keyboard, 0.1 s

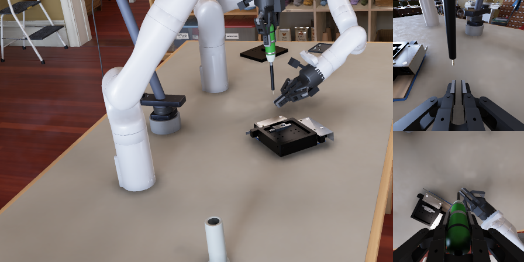R 156 590 1787, 2 100 -2, 54 1 84, 31. L 184 814 1804, -84 47 -29, -33 0 94, 10. Camera 851, -5 44 90, 99 12 0

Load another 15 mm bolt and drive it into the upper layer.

R> d5 r5 s17 e3 x30 L> d8 r7 w6 i2 q1
